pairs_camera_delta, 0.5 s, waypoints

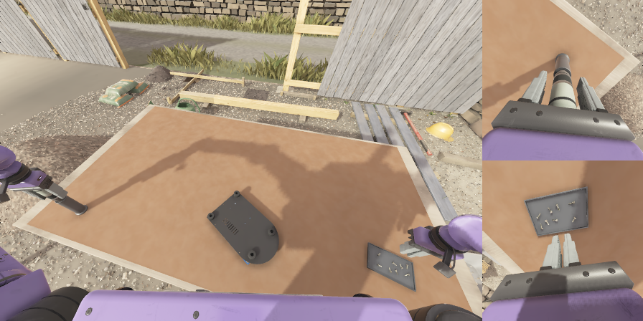R 562 304 556, 0 64 77, -88 -36 30, 10. L -722 131 631, 0 64 77, -100 6 -5, 60. Base. Camera 718, 0 -64 -77

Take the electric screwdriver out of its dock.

R: position x=+0 y=+0 z=+0 | L: position x=+0 y=+5 z=+6 rotation rx=+0.2 ry=+0.0 rz=+0.0 | base forward=+0 left=+0 turn_left=+0.0
